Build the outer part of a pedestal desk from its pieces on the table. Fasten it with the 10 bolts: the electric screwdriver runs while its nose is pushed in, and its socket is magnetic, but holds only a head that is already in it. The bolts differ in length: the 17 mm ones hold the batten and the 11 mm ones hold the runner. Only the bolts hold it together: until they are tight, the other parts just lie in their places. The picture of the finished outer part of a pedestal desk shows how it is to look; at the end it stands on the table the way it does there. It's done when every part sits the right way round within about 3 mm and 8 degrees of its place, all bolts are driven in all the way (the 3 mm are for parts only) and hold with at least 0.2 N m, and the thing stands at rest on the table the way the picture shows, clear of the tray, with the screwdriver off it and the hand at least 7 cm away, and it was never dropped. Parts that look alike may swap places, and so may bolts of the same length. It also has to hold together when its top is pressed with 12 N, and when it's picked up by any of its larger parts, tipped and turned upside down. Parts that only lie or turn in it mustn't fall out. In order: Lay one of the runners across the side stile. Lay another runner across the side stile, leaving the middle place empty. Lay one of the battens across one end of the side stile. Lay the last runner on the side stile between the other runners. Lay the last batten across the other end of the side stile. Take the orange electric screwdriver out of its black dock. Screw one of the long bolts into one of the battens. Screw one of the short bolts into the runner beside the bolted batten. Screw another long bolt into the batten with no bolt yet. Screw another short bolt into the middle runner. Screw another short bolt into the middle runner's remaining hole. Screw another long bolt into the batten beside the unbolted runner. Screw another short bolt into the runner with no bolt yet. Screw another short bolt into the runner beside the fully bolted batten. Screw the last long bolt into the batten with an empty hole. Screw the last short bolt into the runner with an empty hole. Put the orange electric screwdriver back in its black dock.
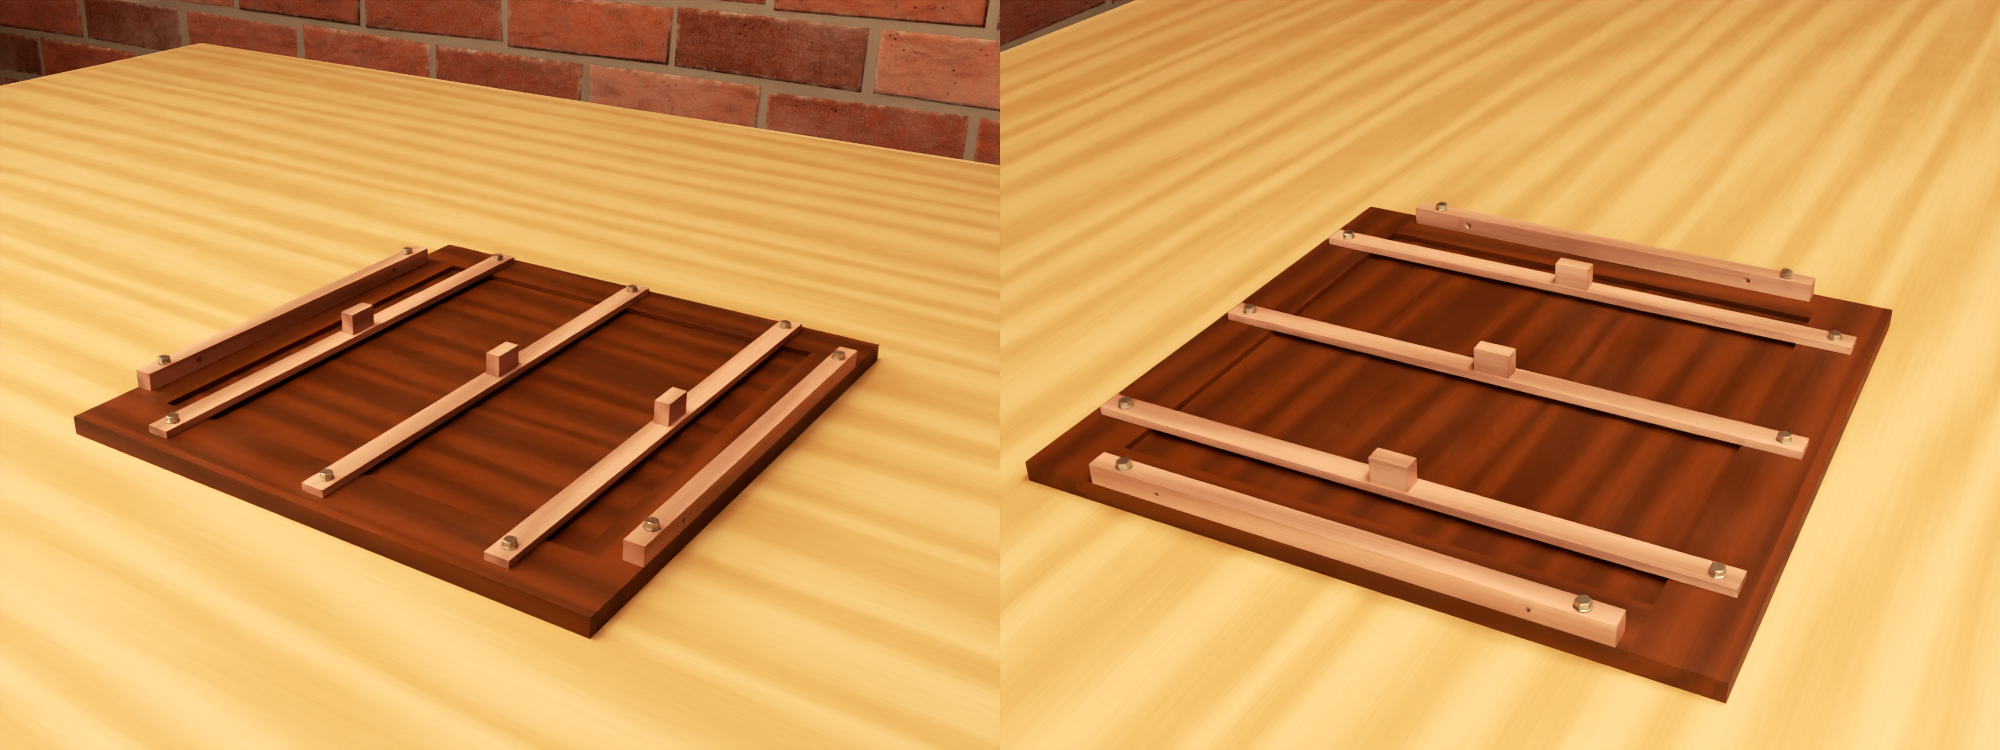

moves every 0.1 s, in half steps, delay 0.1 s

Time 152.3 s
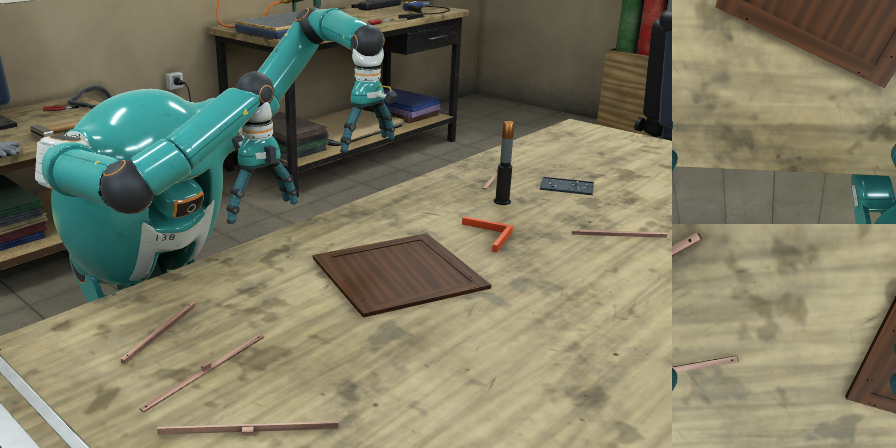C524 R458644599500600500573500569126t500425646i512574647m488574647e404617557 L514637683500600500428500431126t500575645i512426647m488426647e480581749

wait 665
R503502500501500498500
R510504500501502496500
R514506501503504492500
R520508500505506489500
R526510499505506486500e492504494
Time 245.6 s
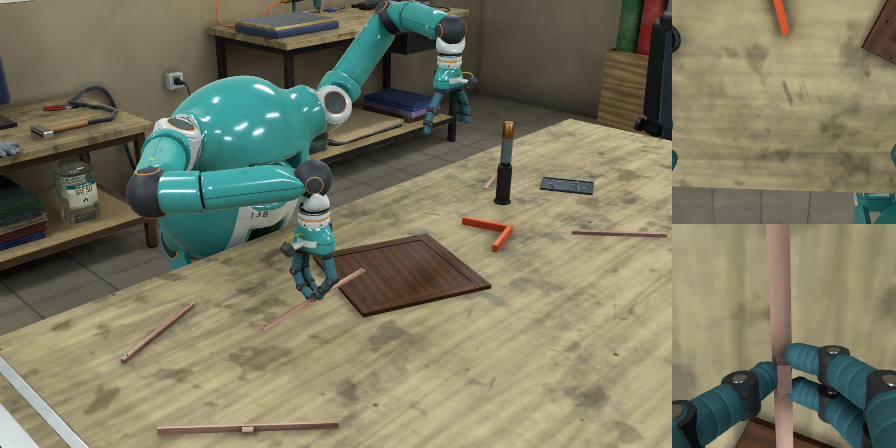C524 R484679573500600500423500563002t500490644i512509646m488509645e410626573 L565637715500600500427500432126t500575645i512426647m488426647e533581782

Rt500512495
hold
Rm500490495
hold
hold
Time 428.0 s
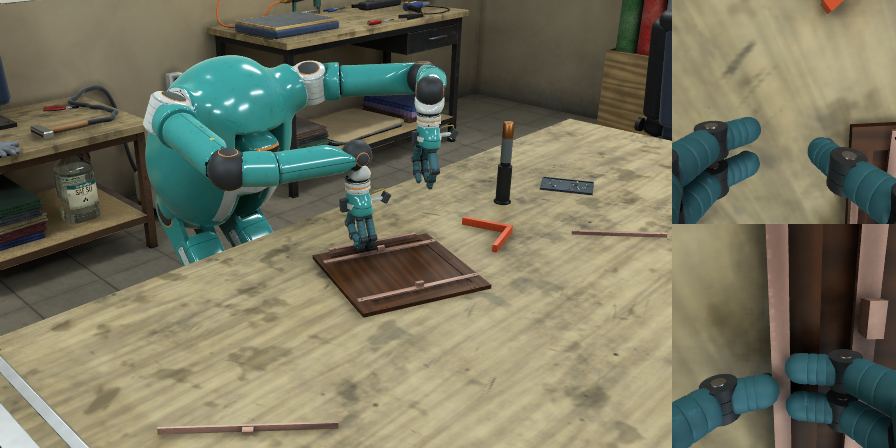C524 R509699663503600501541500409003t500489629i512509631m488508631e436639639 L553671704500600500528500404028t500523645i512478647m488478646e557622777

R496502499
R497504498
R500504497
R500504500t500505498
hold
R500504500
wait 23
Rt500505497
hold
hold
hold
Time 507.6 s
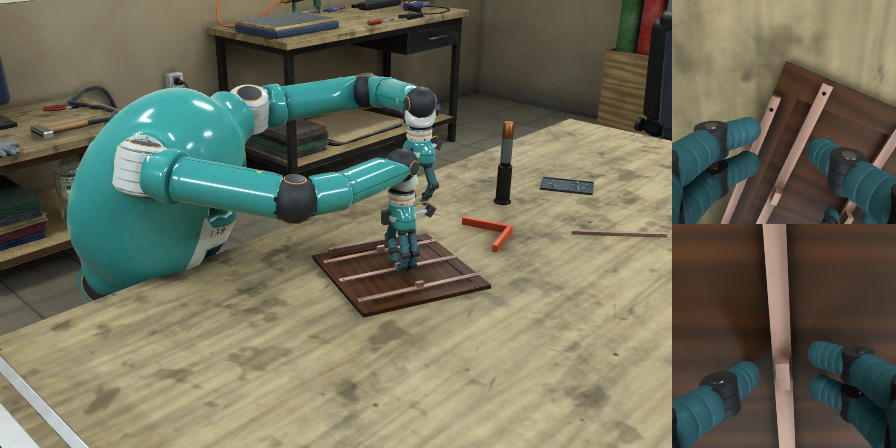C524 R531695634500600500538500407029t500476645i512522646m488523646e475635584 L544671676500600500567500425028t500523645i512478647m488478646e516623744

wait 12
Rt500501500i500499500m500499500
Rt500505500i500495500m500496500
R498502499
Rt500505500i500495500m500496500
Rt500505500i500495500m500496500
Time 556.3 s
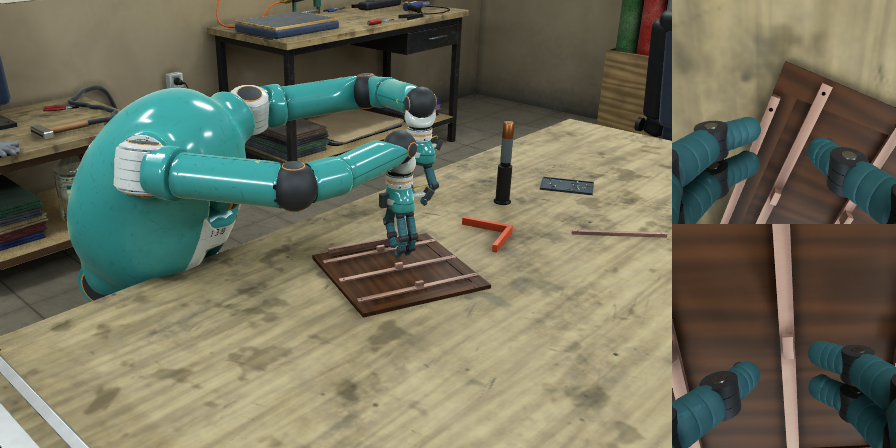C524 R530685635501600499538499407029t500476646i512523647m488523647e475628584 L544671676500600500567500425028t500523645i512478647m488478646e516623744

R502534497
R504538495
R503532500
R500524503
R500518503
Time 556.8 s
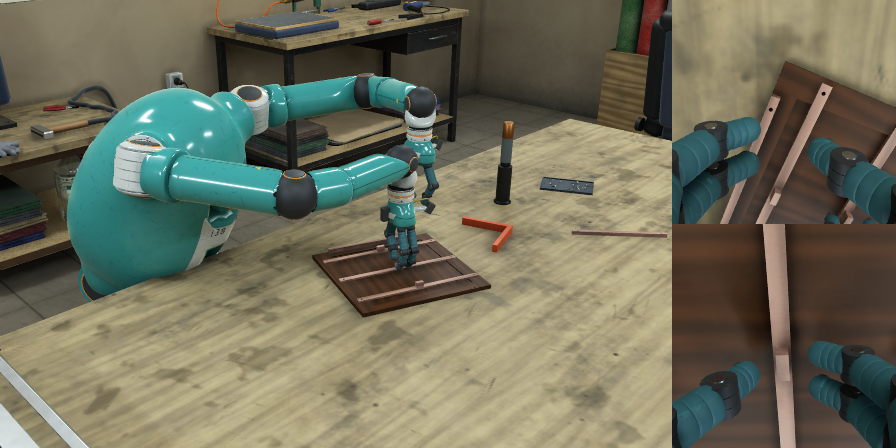C524 R530693634500600500538500407029t500476646i512523647m488523647e475633584 L544671676500600500567500425028t500523645i512478647m488478646e516623744

R501514498
R500508497
hold
hold
hold
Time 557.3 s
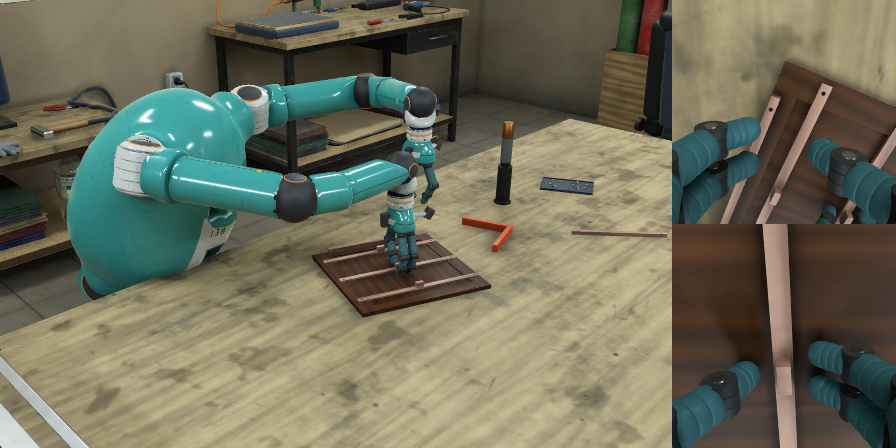C524 R530696634500600500538500407029t500476646i512523647m488522647e475634584 L544671676500600500567500425028t500523645i512478647m488478646e516623744

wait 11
R498502499
Rt500505500i500495500m500495500
hold
R500504500t500505500i500495500m500495500
Rt500505500i500495500m500495500
Rt500505500i500495500m500495500
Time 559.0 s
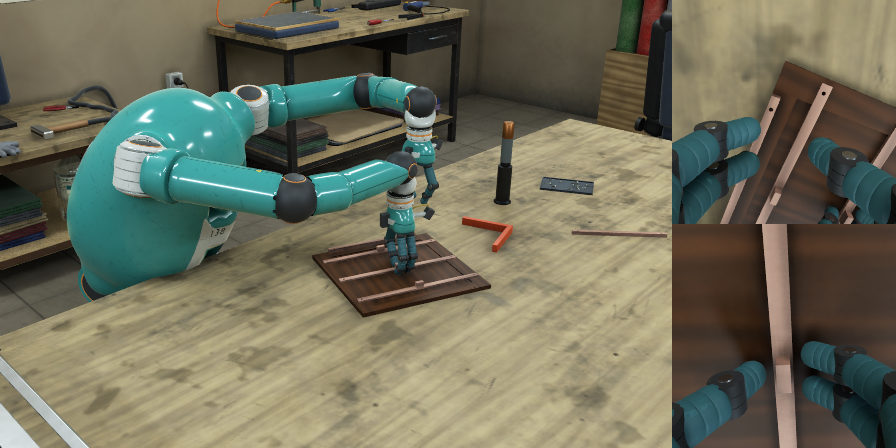C524 R530696634500600500538500407020t500481646i512518647m488518647e475634583 L544671676500600500567500425028t500523645i512478647m488478646e516623744

Rt500505500i500495500m500495500
Rt500505500i500495500m500495500
Rt500505500i500495500m500495500
Rt500505500i500495500m500495500
Rt500506500i500499500m500499500
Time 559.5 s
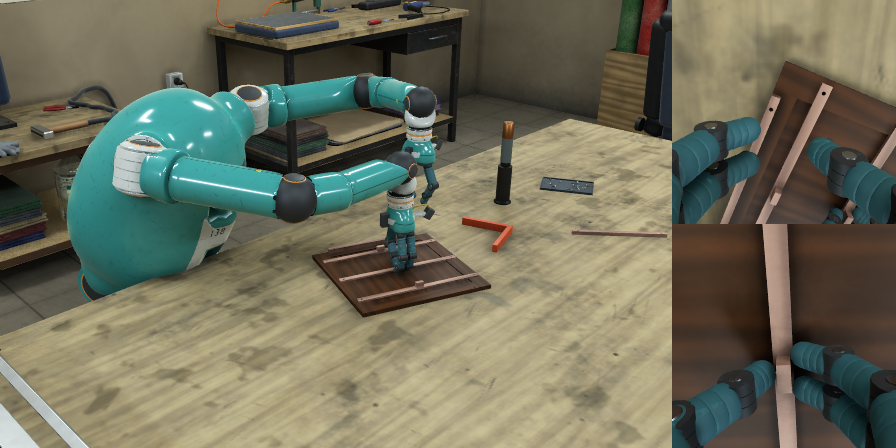C524 R530696634500600500538500407009t500487646i512512647m488512647e475634584 L544671676500600500567500425028t500523645i512478647m488478646e516623744

Rt500506497i500495498m500496498
Rm500495498
Rt500506497i500492497m500493497
Ri500495499m500495499
R500502500t500505499
Ri500497499
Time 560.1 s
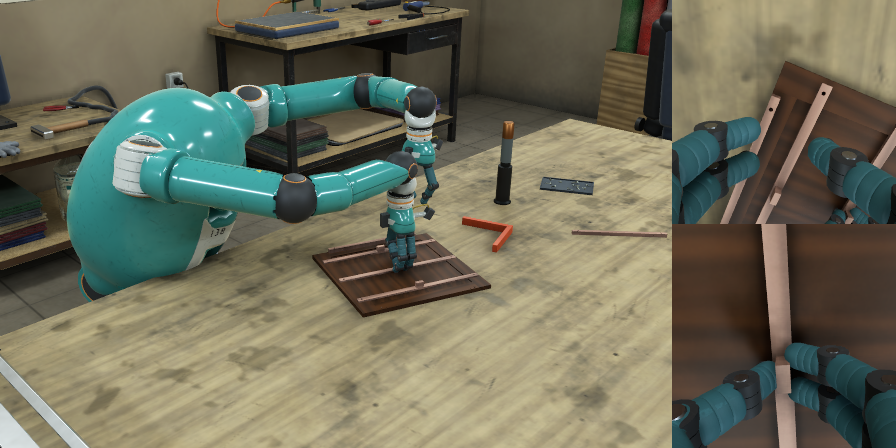C524 R530696634501600500538500407000t500491644i512508646m488508645e475634583 L544671676500600500567500425028t500523645i512478647m488478646e516623744

Rt500504498i500497499m500497499
Rt500505498i500496499m500496499
Rt500506497
Rt500506497i500495498m500495498
Rt500507497
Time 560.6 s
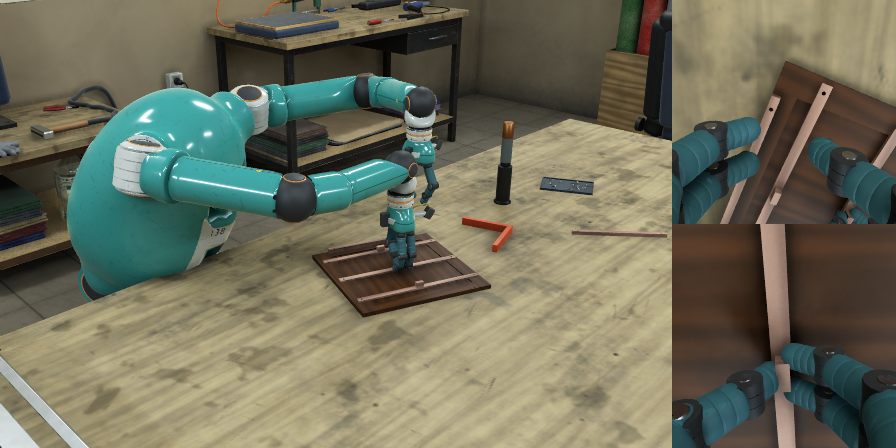C524 R530696634501600500538500407000t500492644i512507646m488507645e475634583 L544671676500600500567500425028t500523645i512478647m488478646e516623744

Rt500507497i500494497m500494497
Rt500508497i500493497m500493497
Ri500492497m500492497
Rt500509496i500491496
Rm500491496
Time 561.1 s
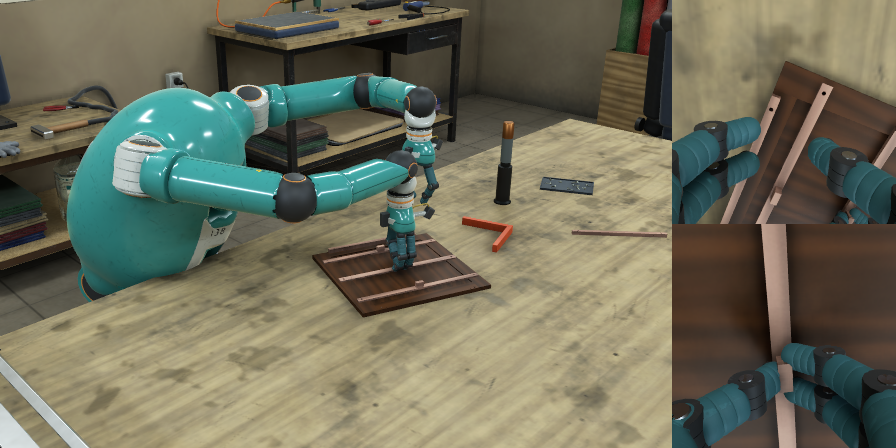C524 R530696634501600500538500407000t500494643i512507646m488507645e475634583 L544671676500600500567500425028t500523645i512478647m488478646e516623744

Rt500510495i500490495m500490495
Rt500511495
hold
hold
hold
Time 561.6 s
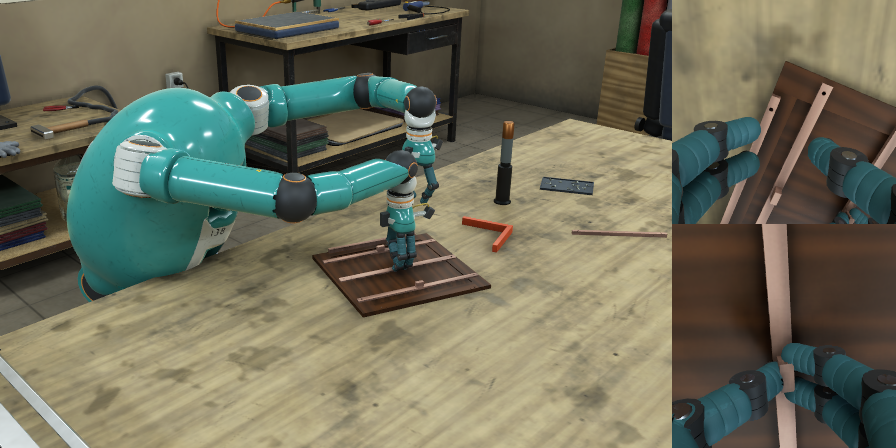C524 R530695634501600500538500407000t500494643i512507646m488507646e475634583 L544671676500600500567500425028t500523645i512478647m488478646e516623744

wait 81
Rt500505497i500494497m500494497
Rt500495501i500504500m500504500
Rt500487502i500511501m500511501
Rt500485503i500513501m500512501
Rt500486503i500513502m500513502
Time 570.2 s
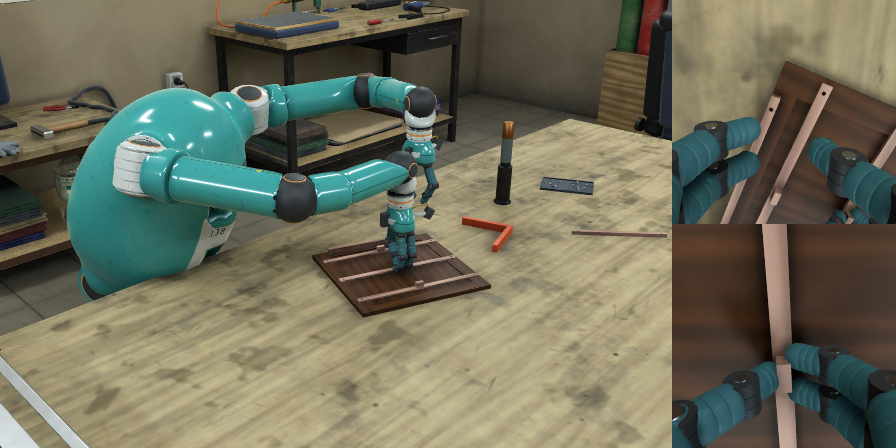C524 R530696634500600500538500407007t500488644i512512646m488512646e475634584 L544671676500600500567500425028t500523645i512478647m488478646e516623744

Rt500492501i500508501m500507501
Rm500505501
R500502500t500496501
R500494500t500498500m500502500
R500482500t500501500i500499500m500499500
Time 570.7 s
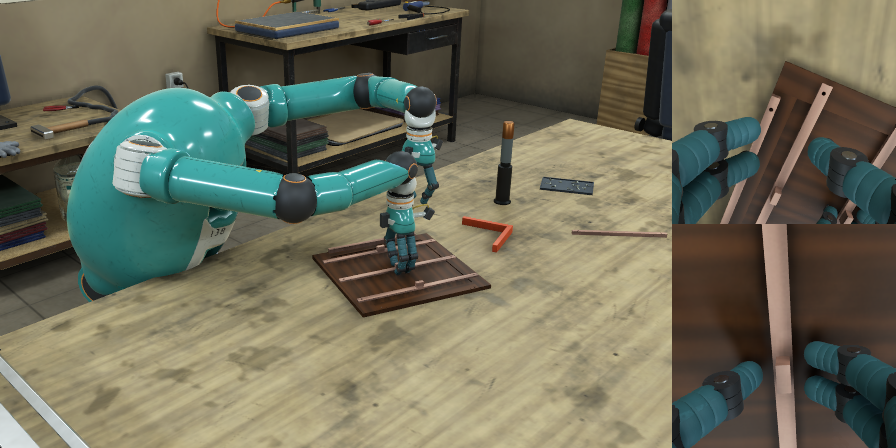C524 R530696634500600500538500407025t500478645i512521647m488520647e475634583 L544671676500600500567500425028t500523645i512478647m488478646e516623744

R500464500i500499500m500499500
R501450498t500501500i500501500m500501500
R501454498t500498500i500502500
R498470499
R500486500
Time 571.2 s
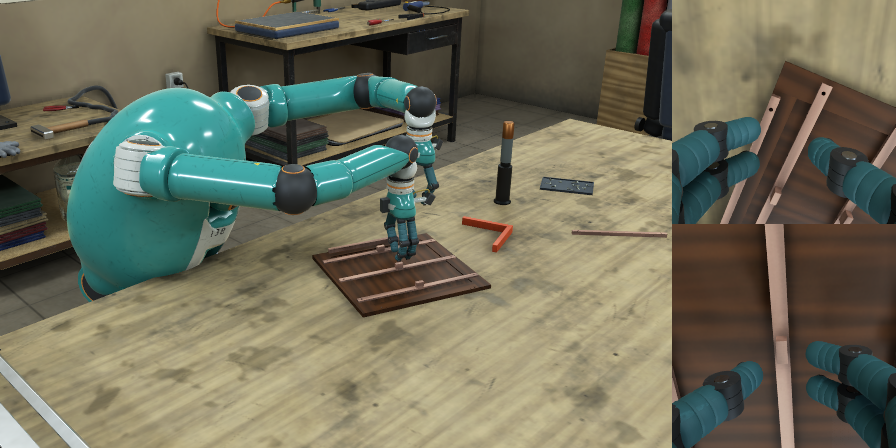C524 R530686634500600500538500407027t500478645i512522647m488521647e475629583 L544671676500600500567500425028t500523645i512478647m488478646e516623744

Rm500501500
R500500500
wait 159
B500502499
B501504498
B502506498
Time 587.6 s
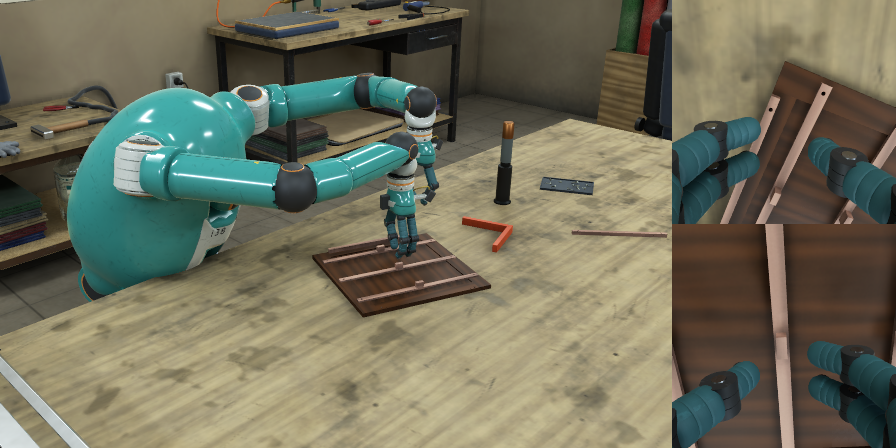C524 R530685634500600500538500407029t500476645i512522647m488522647e475628583 L544671676500600500566500425028t500523645i512478647m488478646e516623744

B503509497
B503511496
B504513494
B505515494
B505518493
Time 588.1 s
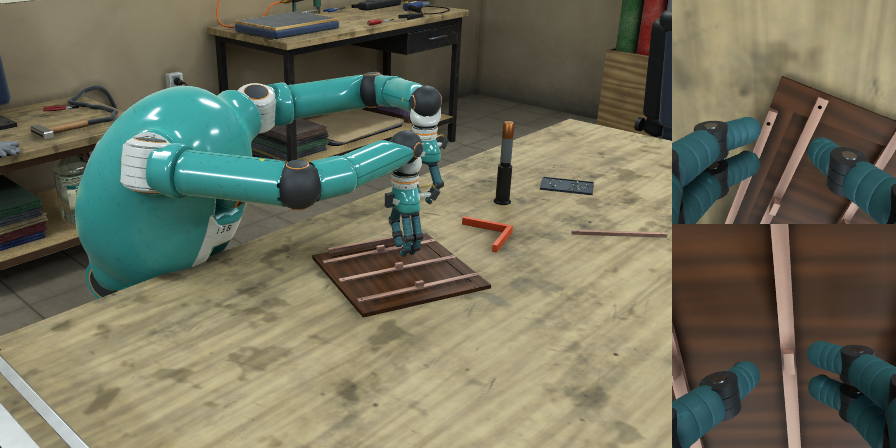C524 R533685636500600500536500407029t500476645i512522647m488522647e477628586 L548671678500600500565500424028t500523645i512478647m488478646e520623746

B505520492
B506522491
B507523491
B508525490
B508527489
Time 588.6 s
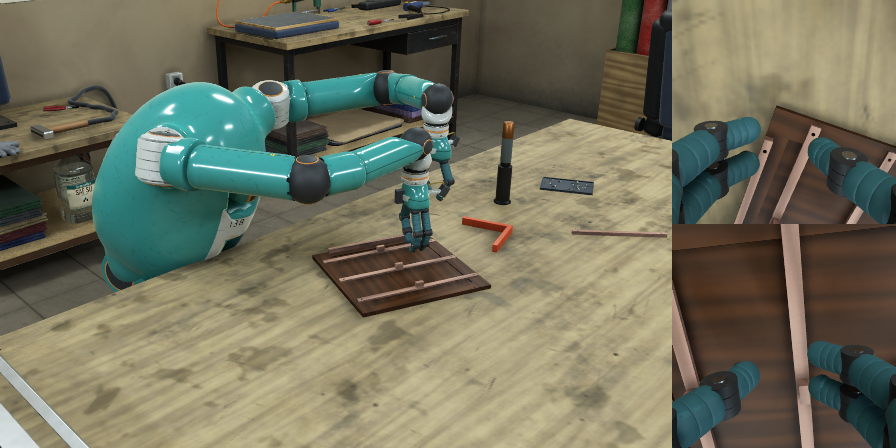C524 R540685642500600500533500406029t500476645i512522647m488522647e482628593 L556671683500600500563500422028t500523645i512478647m488478646e530623752

B508529488
B509530488
B510531487
B510533487
B510534486
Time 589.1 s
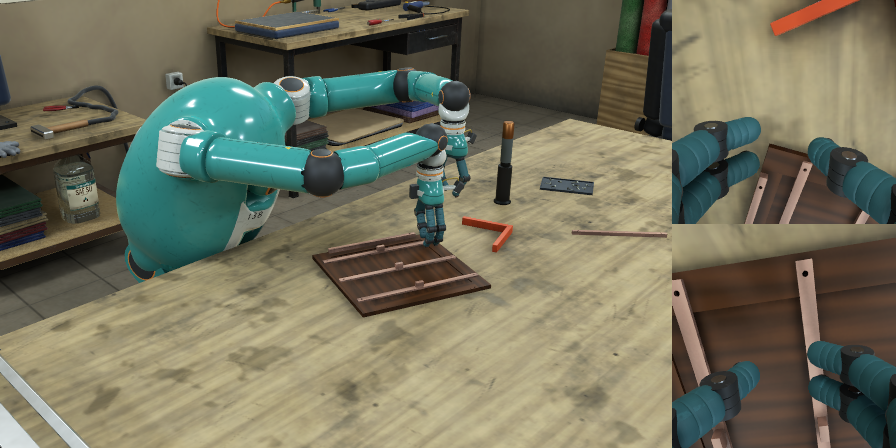C524 R549685648500600500529500404029t500476645i512522647m488522647e488628602 L567671689500600500559500419028t500523645i512478647m488478646e544623759

B510536486
B511537485
B511537485
B511538485
B512539485
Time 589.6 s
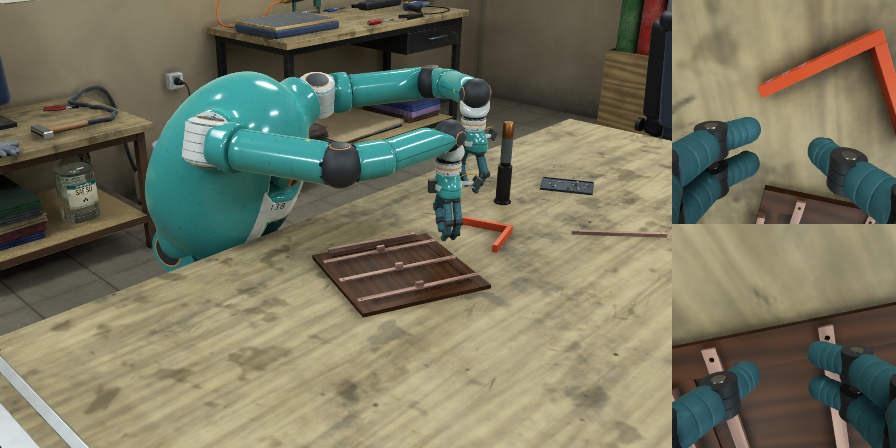C524 R560685656500600500523500403029t500476645i512522647m488522647e497628613 L581671696500600500554500416028t500523645i512478647m488478646e561623767

B512539484
B512539484
B512540484
B512540484
B512539484
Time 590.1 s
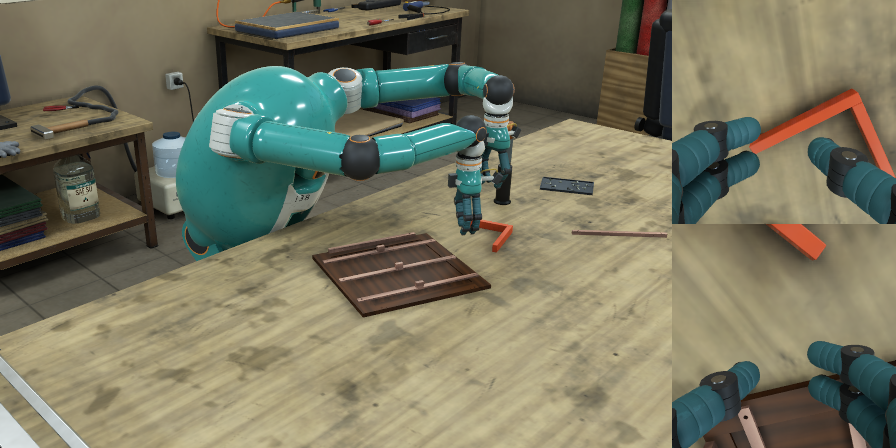C524 R573685664500600500517500402029t500476645i512522647m488522647e508628625 L596671702500600500549500413028t500523645i512478647m488478646e581623774

B512539484
B512539484
B511539484
B511538485
B511538485
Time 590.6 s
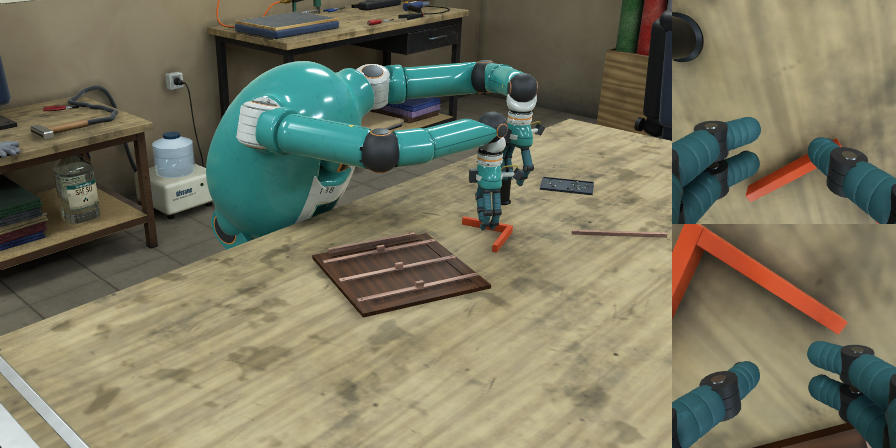C524 R587685671500600500511500401029t500476645i512522647m488522647e519628636 L612671708500600500544500410028t500523645i512478647m488478646e601623780

B511536485
B511535485
B510534486
B510534487
B510532488
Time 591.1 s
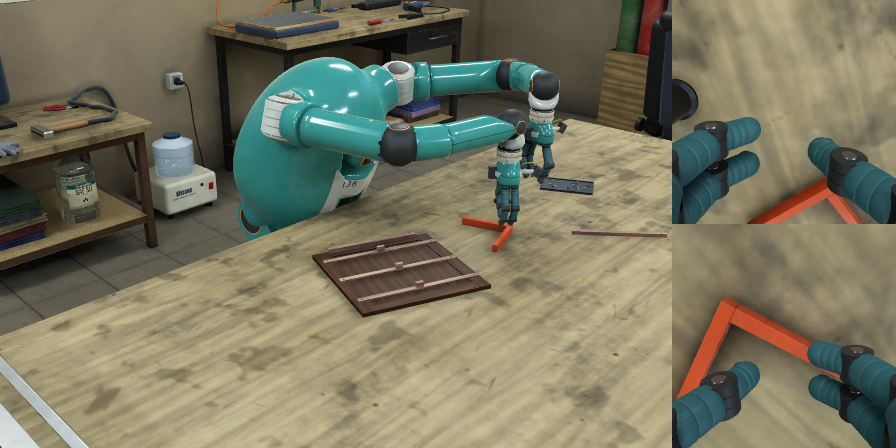C524 R599685676500600500506500400029t500476645i512522647m488522647e530628646 L626671712500600500539500408028t500523645i512478647m488478646e620623785

B509530488
B508529488
B508527489
B508526490
B507524490
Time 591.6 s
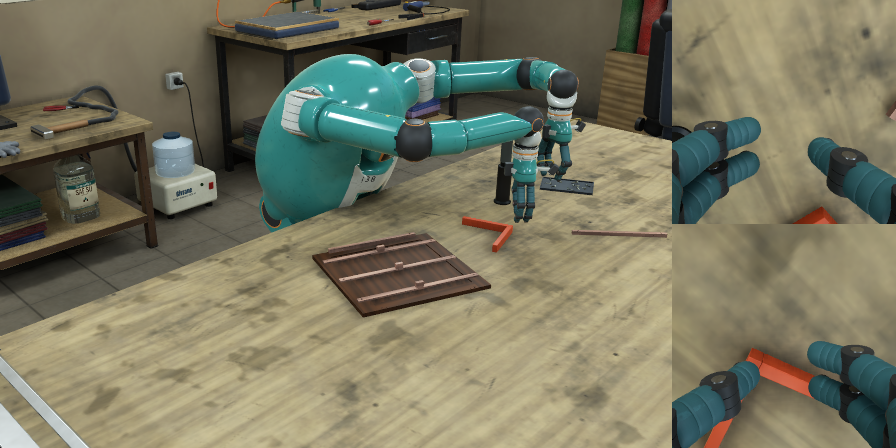C524 R610685681500600500501500400029t500476645i512522647m488522647e539628653 L638671715500600500535500406028t500523645i512478647m488478646e636623788

B506522491
B506520492
B505518493
B504515494
B504513494
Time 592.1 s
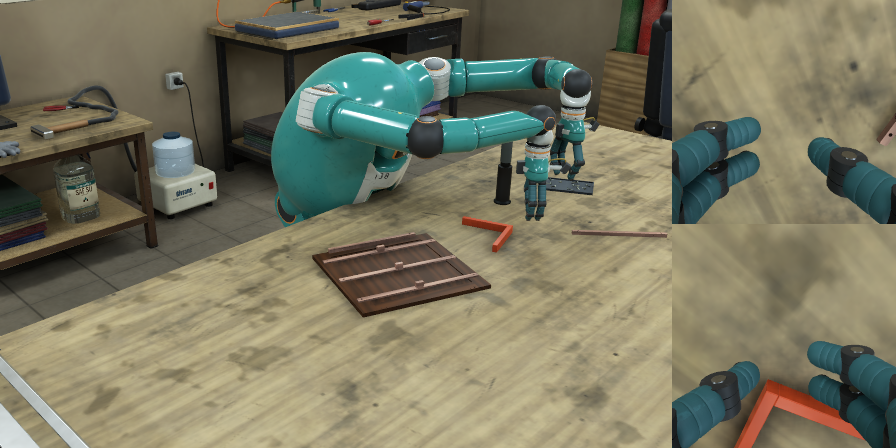C524 R617685683500600500498500400029t500476645i512522647m488522647e546628658 L647671716500600500532500405028t500523645i512478647m488478646e647623790

B504511495
B503509496
B502507498
B501505499
hold
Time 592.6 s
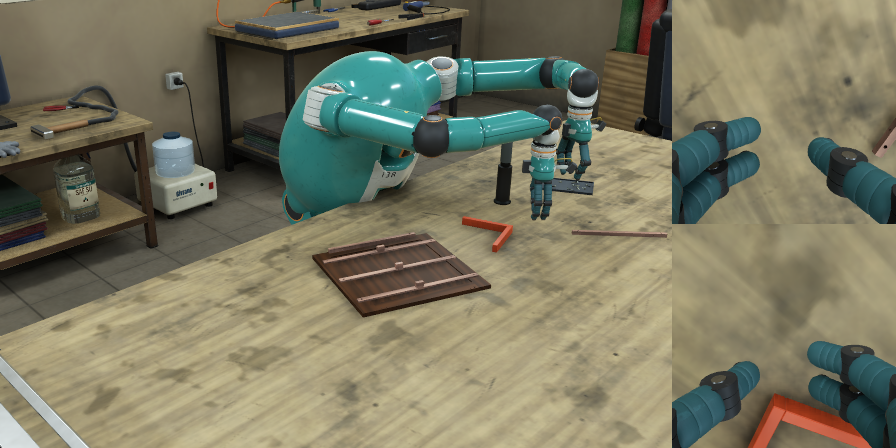C524 R621685684500600500497500400029t500476645i512522647m488522647e550628660 L651671717500600500530500405028t500523645i512478647m488478646e653623791

hold
hold
hold
hold
hold
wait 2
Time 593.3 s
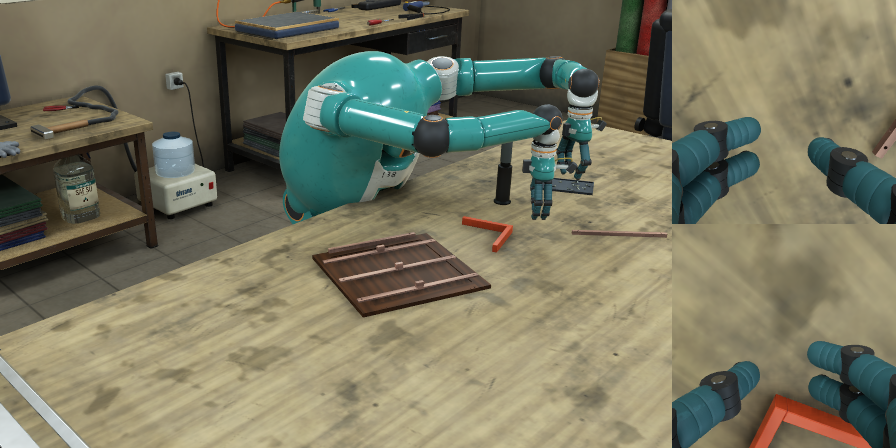C524 R621685684500600500497500400029t500476645i512522647m488522647e550628661 L651671717500600500530500405028t500523645i512478647m488478646e653623791

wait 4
Lt500504501i500496501m500497501
Lt500516505i500483504m500483504
Lt500532505i500467504m500465504
Lt500544500i500456500m500460501
Lt500537496i500466497m500464496
Li500477495m500478495
Lt500510497m500488497
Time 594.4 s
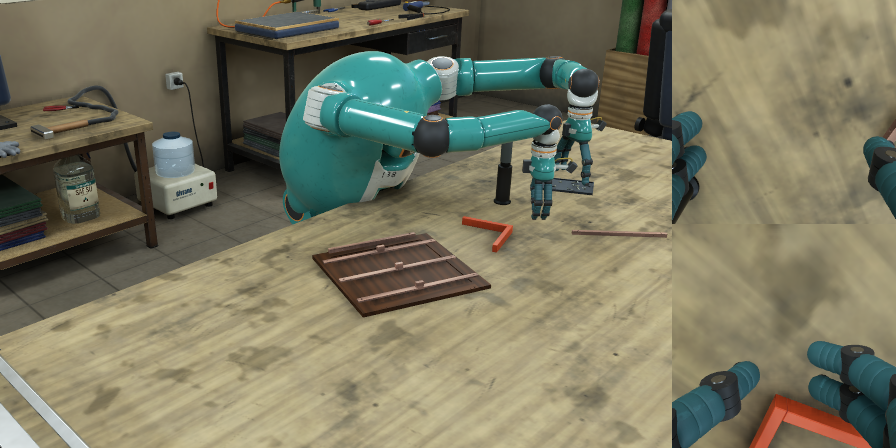C524 R621685684500600500497500400029t500476645i512522647m488522647e550628661 L651671717500600500530500405111t500565649i512436650m488438650e653623791

hold
Lt500502499
hold
hold
hold
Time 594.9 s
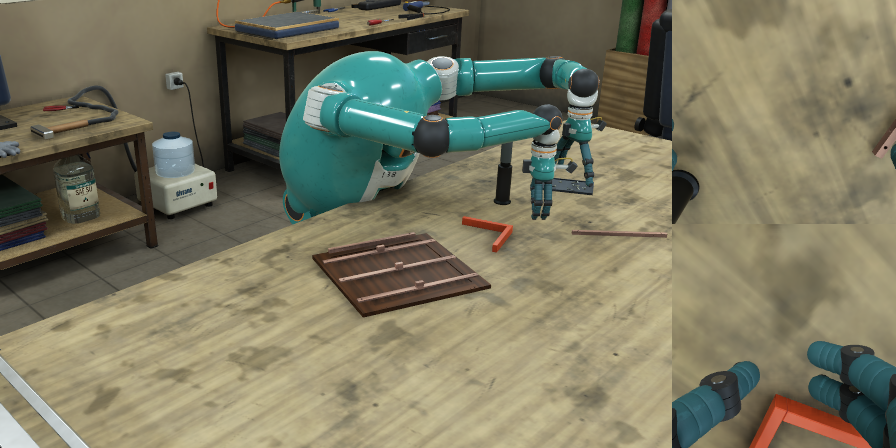C524 R621685684500600500497500400029t500476645i512522647m488522647e550628661 L651671717500600500530500405126t500575645i512426647m488426647e653623791

hold
Lt500497500i500502500m500503500
R494496495 L500502497500502500500t500495502i500503501m500504501
R487492488 L499504492500504500500t500489504i500508503m500508503
R474486474 L498506486500506500500t500481505i500514504m500514504
R461480462 L499508484500508500500t500479504i500517504m500516504
R448476450 L500512483500510500500t500481503i500515503m500515503
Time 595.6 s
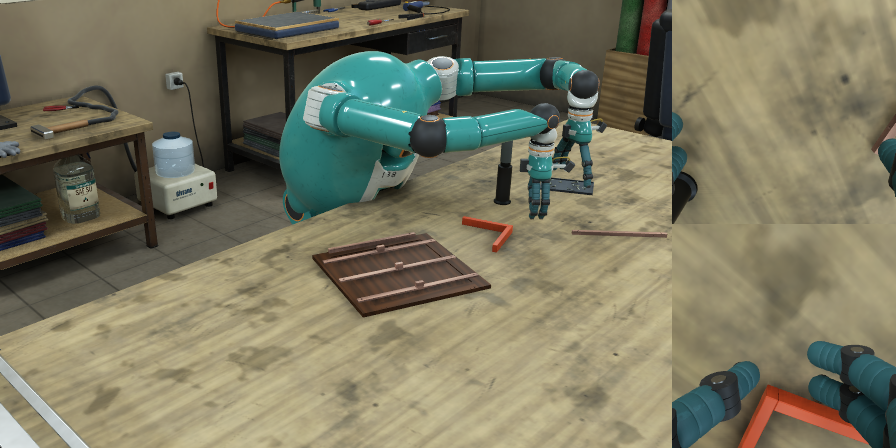C524 R618683681500600500497500400029t500476645i512522647m488522647e547628657 L651672715500600500528500404114t500565649i512433649m488433649e653623789

R441472442 L501514478500512500500t500488500i500510501m500510501
R435470436 L499514474500516500500t500492499i500507500m500507500
R431468432 L497514473500518500500t500494498i500506499m500506499
R429474431 L497516473500516500500t500493497i500507498m500507498
R431480432 L496516472500516500500t500492496i500508497m500508497
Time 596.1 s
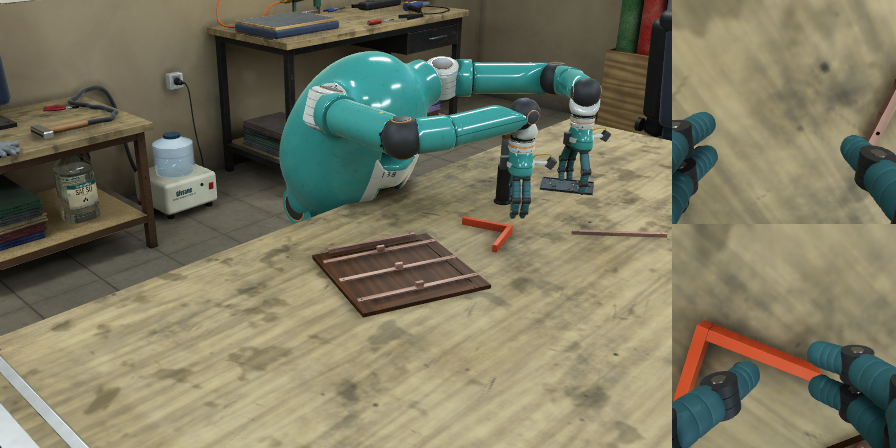C524 R601675665501600500497500400029t500476645i512522647m488522647e530624644 L650676709499600501515501401076t500544650i512451651m488451652e652626783

R429486431 L497518470498518499500t500490496i500509497m500509497
R428494433 L497518470498518499500t500489496i500511497m500511497
R429498434 L496518472500516500500t500484495i500516496m500516496
R430498437 L496516475500514500500t500488496
R439498444 L497512480500512500500t500492497
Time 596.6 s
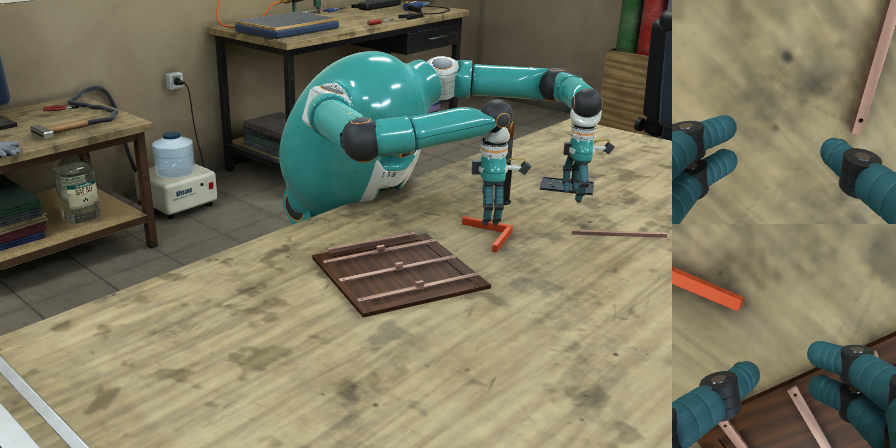C524 R581672647501600500497500400029t500476645i512522647m488522647e508622635 L649680702500600500499500400045t500529645i512466647m488466647e650628776

R451500452 L498510486500510500500t500498498i500503498m500503498
R466500465 L500508490500506500500t500499498i500502498m500502498
R479500478 L500506493500504500500t500498498i500503498m500503498
R491498489 L501504496t500497497i500503498m500503498
L501500498498502499500t500498497i500502498m500502498
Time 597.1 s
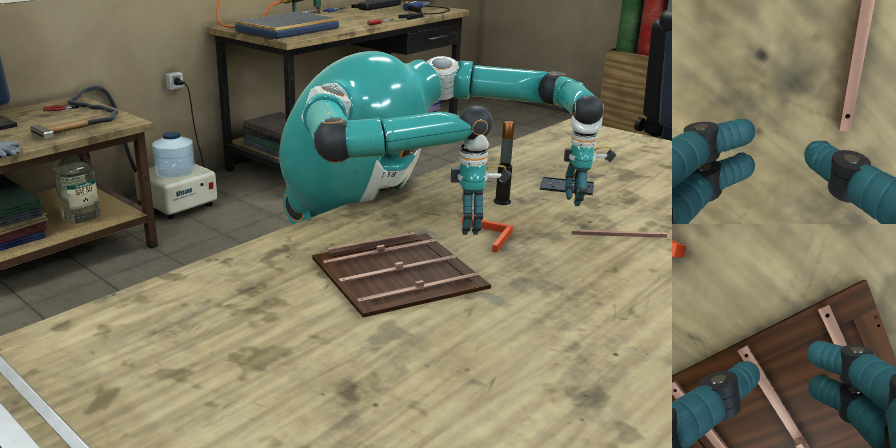C524 R569672636501600500497500400029t500476645i512522647m488523647e495621633 L649683698499600501491501400028t500520640i512475643m488475643e649630772

R500500500 L500500500i500501498m500501498
L500500500500500500500
Lt500500499i500500499m500500499
Lt500500499i500500499m500500499
hold
